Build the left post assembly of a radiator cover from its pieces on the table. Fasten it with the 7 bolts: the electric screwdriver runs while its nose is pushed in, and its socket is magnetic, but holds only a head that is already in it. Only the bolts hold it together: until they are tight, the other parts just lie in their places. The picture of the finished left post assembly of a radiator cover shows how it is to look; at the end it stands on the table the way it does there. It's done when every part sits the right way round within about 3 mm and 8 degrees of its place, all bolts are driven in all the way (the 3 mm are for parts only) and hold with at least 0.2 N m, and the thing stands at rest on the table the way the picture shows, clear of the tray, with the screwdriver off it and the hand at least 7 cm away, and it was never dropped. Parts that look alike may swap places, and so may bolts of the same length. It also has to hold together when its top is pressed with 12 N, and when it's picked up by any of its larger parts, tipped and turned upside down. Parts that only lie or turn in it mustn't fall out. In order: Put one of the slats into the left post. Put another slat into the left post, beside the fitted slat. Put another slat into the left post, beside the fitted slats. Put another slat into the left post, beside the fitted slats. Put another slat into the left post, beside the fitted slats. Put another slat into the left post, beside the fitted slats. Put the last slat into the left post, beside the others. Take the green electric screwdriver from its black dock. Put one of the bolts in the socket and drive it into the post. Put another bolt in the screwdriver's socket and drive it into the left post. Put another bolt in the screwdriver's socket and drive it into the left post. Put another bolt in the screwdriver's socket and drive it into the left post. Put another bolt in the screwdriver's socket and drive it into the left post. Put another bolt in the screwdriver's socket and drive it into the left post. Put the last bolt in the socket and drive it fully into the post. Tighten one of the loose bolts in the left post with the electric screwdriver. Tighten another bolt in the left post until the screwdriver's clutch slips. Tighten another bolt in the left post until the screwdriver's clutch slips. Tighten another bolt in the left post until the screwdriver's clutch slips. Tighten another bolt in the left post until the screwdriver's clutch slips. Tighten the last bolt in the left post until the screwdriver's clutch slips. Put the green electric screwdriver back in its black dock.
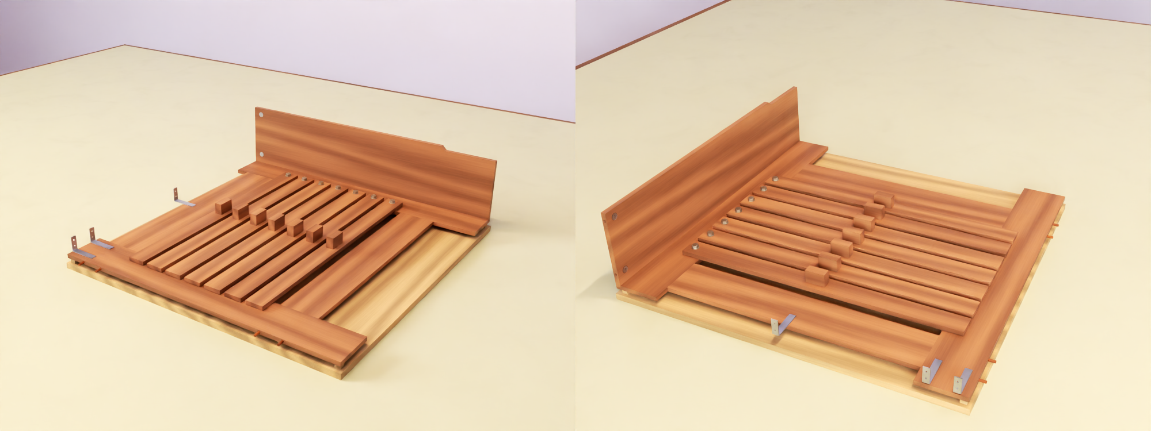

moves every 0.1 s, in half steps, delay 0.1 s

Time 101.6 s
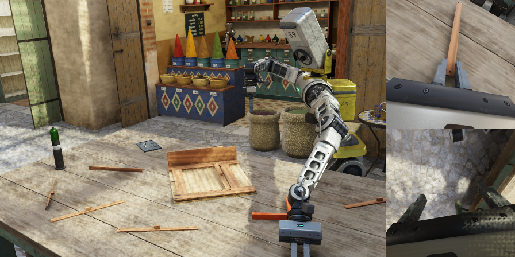C517 R570632735500600499487499401110e607583797 L561666454482556419402500521018e611602548

L551508558505482498500
L549508559501484498500
L551508562505482498500
L552508560504482500500
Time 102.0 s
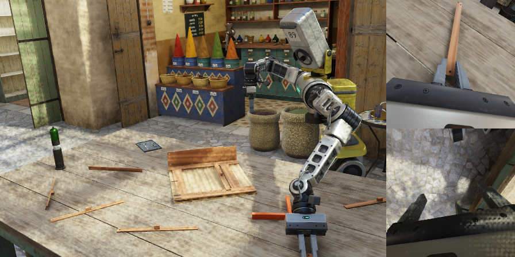C517 R570632735500600499487499401110e607584797 L570666465491556417401500511018e620592546

L551508558503484499500
L552508556503482499500
L553506554501482498500
L553506554501482498500e525484504
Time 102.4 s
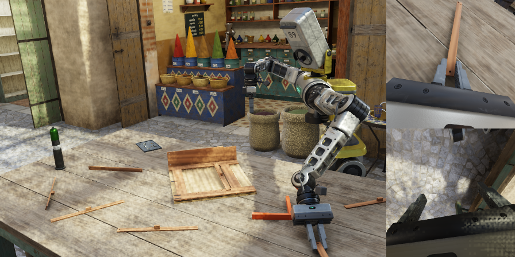C517 R570632735500600499487499401110e607583797 L581666477501557418400500498018e626585547

L551504553505482498500
L548504551502484501500
L542504546498486499500
L533504537501488498500
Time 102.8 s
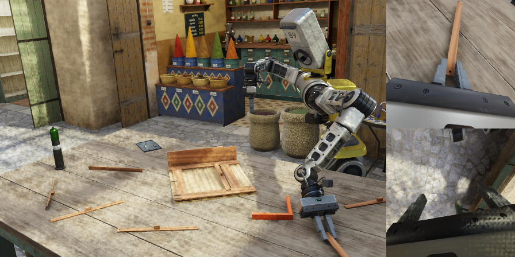C517 R570632735500600499487499401110e607584797 L591666488511557418401499486018e631581548

L525504526502492501500
L515504514503494499500
hold
hold
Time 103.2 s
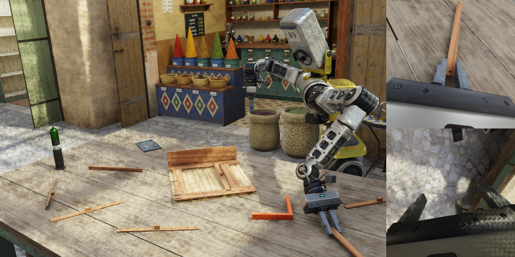C517 R570632735500600499487499401110e607584797 L597666493516556419402499480018e632580548

hold
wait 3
L501504503502500501522
hold
hold
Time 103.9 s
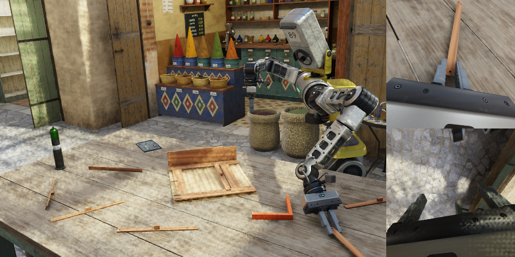C517 R570632735500600499487499401110e607584797 L597666493517556419402500480019e632580548

hold
L503498499
L502480501
L498460499
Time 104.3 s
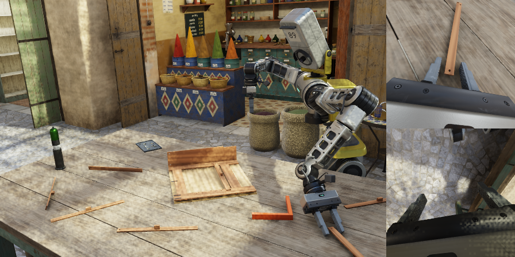C517 R570632735500600499487499401110e607584797 L596666494517557420402500480040e632579548

L498450499
L500456500e525482508
L500476500
hold
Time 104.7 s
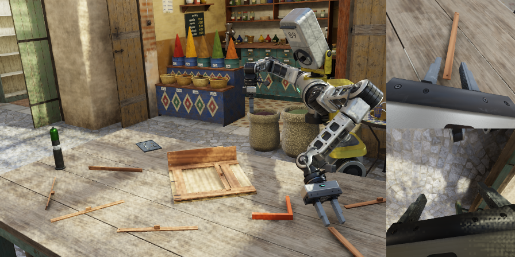C517 R570632735500600499487499401110e607584797 L596657494517557420402500480040e637575550

hold
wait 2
R500498500 L500498500
R500488500e500486500 L500488500e500488500
R500472500e500468500 L500470500e500472500
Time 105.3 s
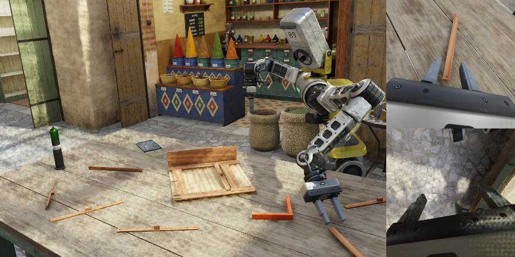C517 R570632735500600499487499401110e607582797 L596656494517557420402500480040e638574550

R500458500e500456500 L500458500e498458499
R500450500e500450500 L500452500e498450499
R500448500e500448500 L500450500e498448499
R500456500e499454502 L500454500e499454497
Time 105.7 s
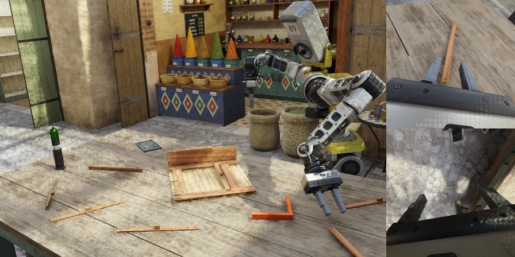C517 R570622735500600499488499401110e607572797 L596646494517557420402500480040e638563550

R500468500e497464501 L500466500e499466497
R500482500 L500482500
hold
R500500500
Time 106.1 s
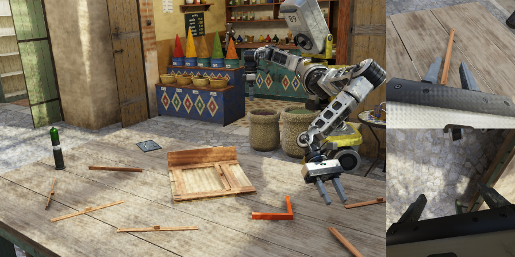C517 R570616735500600499487499401110e607567797 L596640494517557420402500479040e638558550

hold
hold
hold
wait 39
L491500509502498501500
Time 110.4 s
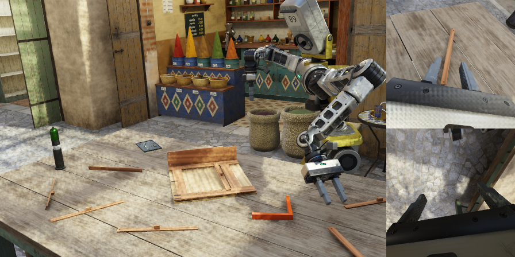C517 R570616735500600499487499401110e607567797 L596640494517557420402500480040e638558550

L477502524506494501500
L460502538513492502500
L450500549516488504500
L439498559518486505500
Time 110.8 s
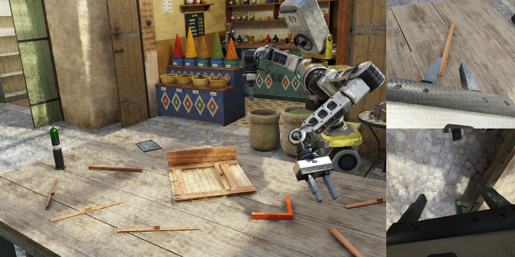C517 R570616735500600499487499401110e607567797 L590640500520562424403500475040e636560549

L428496567520484506500
L423496573521484508500
L422498575522484509500
L422498575522484509500
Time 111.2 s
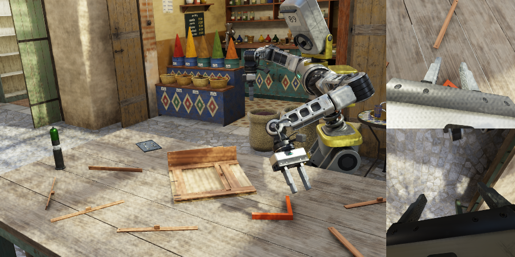C517 R570616735500600499487499401110e607567797 L574639515524574438407499463040e628567547

L424500574521482508500
L424498574520482510500
L425496576519484512500
L428496580520484513500
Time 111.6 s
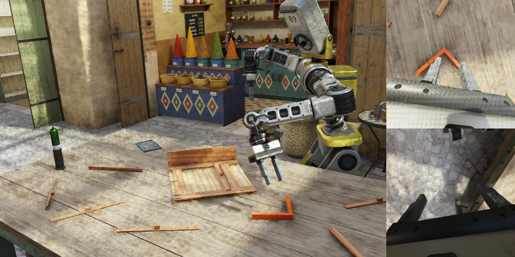C517 R570616735500600499487499401110e607567797 L557639532525585454413500451040e615578547

L432498584522482514500
L441500589521480515500
L449498595520480517500e460514513
L462496602518484514500
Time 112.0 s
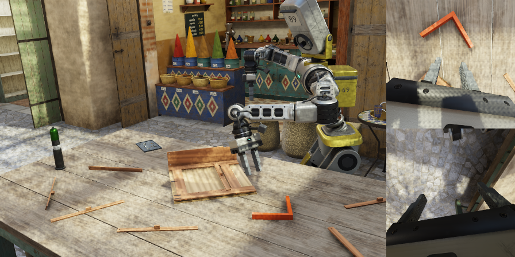C517 R570616735500600499487499401110e607567797 L543638551521594472421499439040e603585550

L476496604514488512500
L490498603511490510500
L504498603510492507500
L513496603510492507500
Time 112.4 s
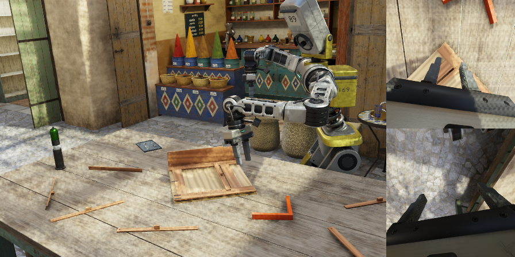C517 R570616735500600499487499401110e607567797 L539637574514597483427499432040e597588552

L522494603510492507500
L531494599508492506500
L536492597507492508500
L537492600507492508500
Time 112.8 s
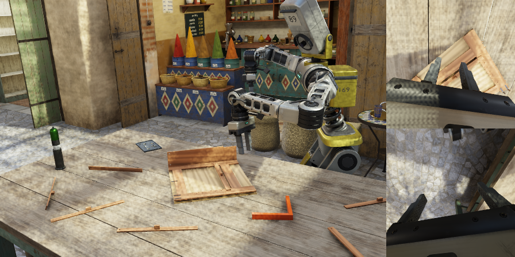C517 R570616735500600499487499401110e607567797 L544636596509599489431499428040e593590554

L534494600508492506500e470510519
L531496601508492506500
L531494603510492507500
L529484598508492506500e446512540
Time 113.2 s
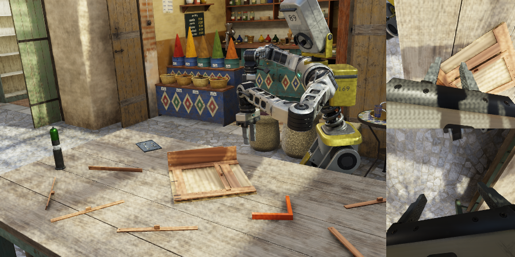C517 R570616735500600499487499401110e607566797 L552635619504600495435499424040e586593559

L524468586505494507500e442482538
L517454560504496505500e455464531
L507444526e476456512
L500456504e491460500
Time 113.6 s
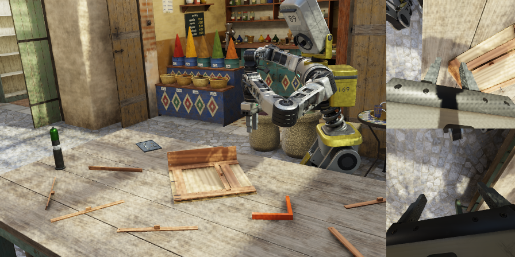C517 R570616735500600499487499401110e607567797 L556626635499600499438499421040e575591567

L498478499
hold
hold
hold
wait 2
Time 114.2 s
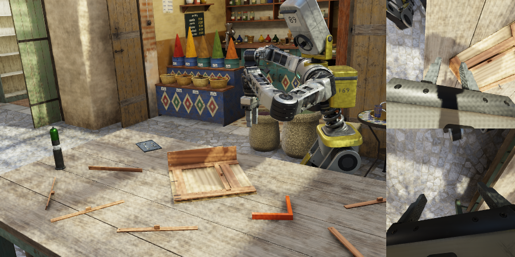C517 R570616735500600499487499401110e607567797 L556622635499600500439500421040e574586567

L500500500500508500500
L500500500500524500500e501492498
L502500501500540500500e502484496
L502500501500548500500e505480496
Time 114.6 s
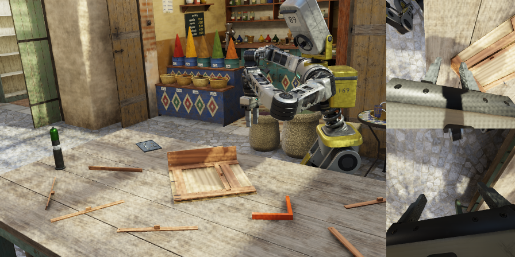C517 R570616735500600499487499401110e607567797 L556622635499600500429499429040e574585567

L500498500500550500500
L501500498500544500500e505484496
Re500510500 L501502498500532500500
L500498500500516500500e501492498
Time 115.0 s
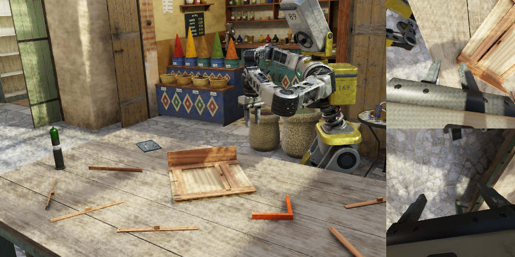C517 R570616735500600499487499401110e607566797 L556622635499600500409499458040e574582566

Re501506498 L500498500500504500500
Le501492498
hold
L499498502
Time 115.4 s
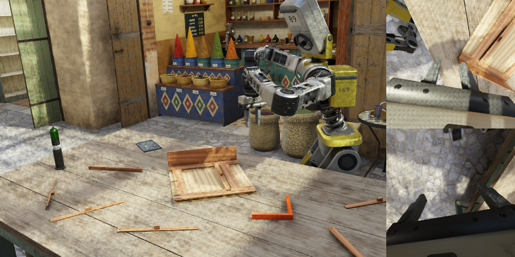C517 R570616735500600499487499401110e607567797 L556622635499600500408499462040e575581566

hold
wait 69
E502501
E518504
E541509
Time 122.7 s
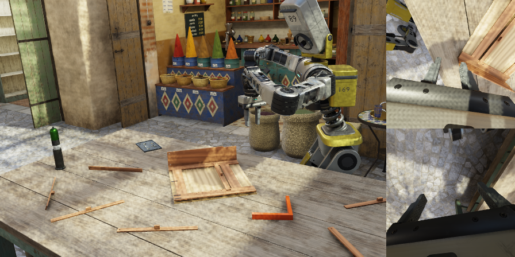C517 R570616735500600499487499401110e607567797 L556622635499600500408499461040e574580566

E556512
E550511
hold
hold
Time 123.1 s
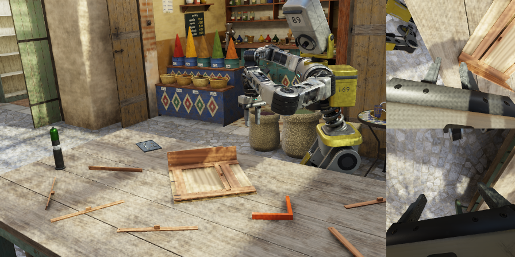C517 R570616735500600499487499401110e607567797 L556622635499600500408499461040e574580566

hold
hold
hold
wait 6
R502500501 B500500495
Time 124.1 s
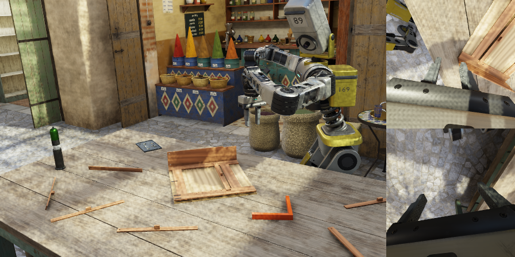C517 R570616735500600499487499401110e607567797 L556622635499600500408499461040e574580566

R506500508500502500500 L496500507500502500500 B500500484
R514500517500506500500 L492500522500506500500 B500500470
R521500525500510500500 L489500532500510500500 B500500457
R526500525500512500500 L490500535500512500500 B500500445
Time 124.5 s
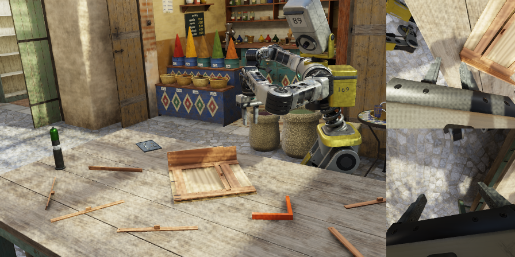C517 R575616740500600499481499402110e615567800 L554622641499600500405499468040e568581572

R527500524500512500500 L491500533500512500500 B500500437
R525500521500508500500 L495500530500510500500 B500500431
R518500513500506500500 L497500524500506500500 B500500429
R512500506 L499500515 B500500429
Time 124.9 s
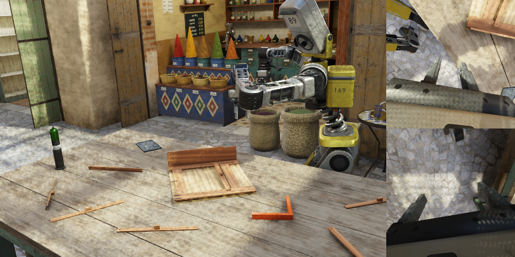C517 R594616756500600499455499411110e648570804 L548622666500600500400500495040e546581595

B500500433
R497500497 L500500496 B500500439
R487500494500496500500 L498500487502498501500 B500500448
R479500492500494500500 L498500479502494501500 B500500459
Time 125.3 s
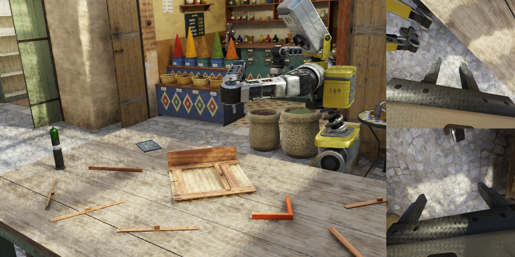C517 R614616765499600499437499423110e676570801 L549622688500600500401500516040e531581619

R473500492500492500500 L495500470500492500500 B500500473
R466500489500490500500 L493500464500490500500 B500500487
R464500487500488500500 L493500462500488500500 B497500497
R467500490500490500500 L496500467500490500500 B489500501
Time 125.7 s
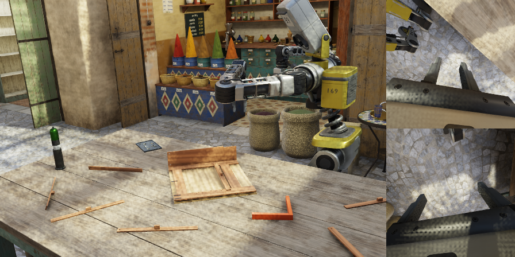C517 R616616766499600499434499424110e681569799 L549622691499600500402499520040e528581623

R481500493500494500500 L500500478500494500500 B479500501
R493498495 L502498488 B469500500
L501498494500498500500 B461500500
B453500500
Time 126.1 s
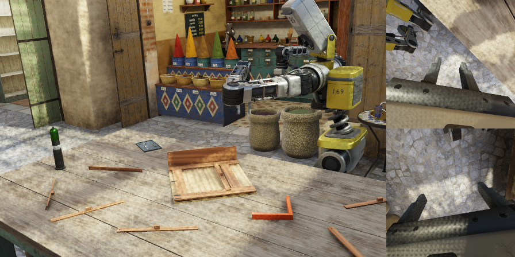C517 R618616759500600499439499421110e681568794 L555622680500600500401499514040e536581612

B446500500
B441500500
R500500498 B437500500
B434500500
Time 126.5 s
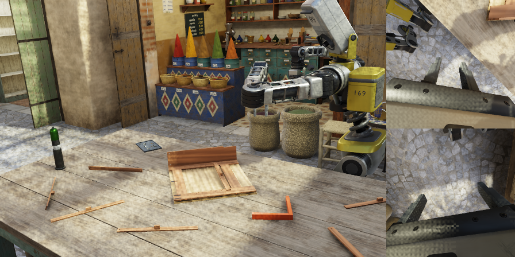C517 R636616745500600499439499421110e699568780 L574622666500600500401500514040e555581597

B433500501
R500500500500498500500 B433500501
B435500500
B438500500
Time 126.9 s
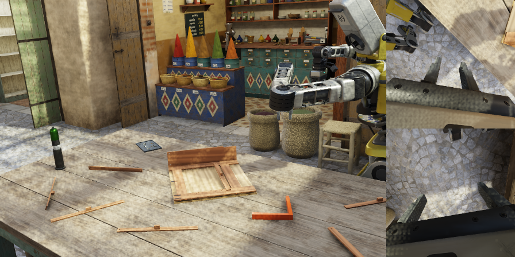C517 R659616727499600499439499421110e723568762 L597622647499600500401499513040e578581579

B443500501
B448500501
B455500500
B463500500
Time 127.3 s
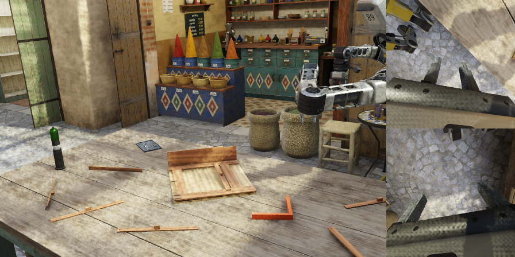C517 R680616711499600499439499420110e743568746 L618622632499600501401499513040e599581563

R500500502 B472500500
B482500500
B492500500
R496502499 L498502500 B498500507
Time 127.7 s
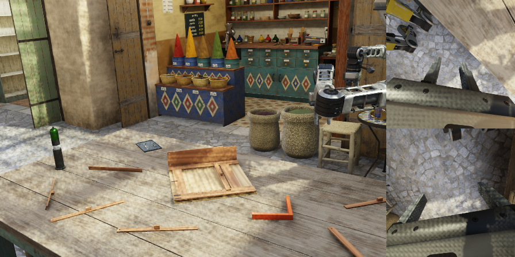C517 R690616703499600499439499420110e753568738 L628622624499600501401499513040e609581555

R487502495500498500500 L498502489500496500500 B501500521
R474500489500492500500 L497500471500492500500 B500500539
R463498484500488500500 L497500458500488500500 B500500553
R464498481500488500500e454486495 L500500459500488500500 B499500559
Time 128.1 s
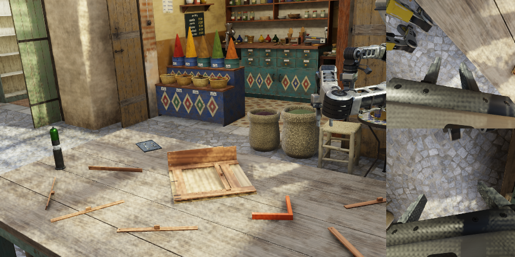C517 R682616700499600499447499415110e742567740 L628622615499600500400499504040e614581545

R475500484500490500500 L502500471500492500500 B499500558
B500500550
R507502505500504500500 L499500508498502499500 B500500536
R520500518500510500500 L494500528498508499500 B500500518
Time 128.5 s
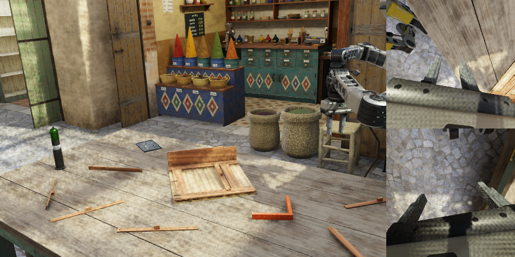C517 R663616687500600499469499405110e714566739 L630622592499600501402499481040e632580520

R532500526500512500500 L492500540500512500500
R533500527500512500500 L491498540500512500500
R522500519500508500500 L495500529500508500500
R510500507 L498500513
